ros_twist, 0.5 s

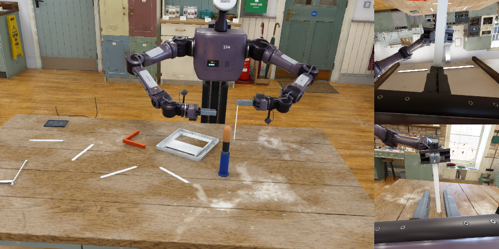R 536 -35 217, 0 100 -3, 99 1 17, 25. L 525 82 271, 0 -100 -1, 99 0 17, 2. Base. Camera 2073 -123 862, -91 -2 -42, -4 100 4

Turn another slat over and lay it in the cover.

right_twist: {linear: {x: -0.001, y: 0.147, z: 0.000}, angular: {x: 0.03, y: 0.01, z: -0.02}}
right_gripper: {position: 0.021}
left_twist: {linear: {x: 0.000, y: 0.001, z: 0.000}, angular: {x: 0.00, y: 0.00, z: 0.00}}
left_gripper: {position: 0.000}
cmd_vel: {linear: {x: 0.000, y: 0.000}, angular: {z: 0.000}}
